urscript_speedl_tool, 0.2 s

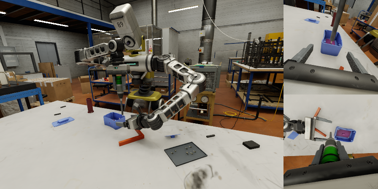R -122 156 679, 0 100 0, -96 0 27, 35. L -105 339 670, -72 26 64, 67 0 75, 100. Base. Camera 406, -1 28 96, 100 5 0

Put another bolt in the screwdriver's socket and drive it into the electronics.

speedl(in_tool([-0.067, 0.195, 0.028, 0.00, 0.01, 0.25]), a=5) # right
rq_move(198) # right
speedl(in_tool([-0.014, 0.012, 0.159, -0.25, -0.52, 0.08]), a=5) # left
rq_move(47) # left
set_base([0.000, 0.000, 0.00])
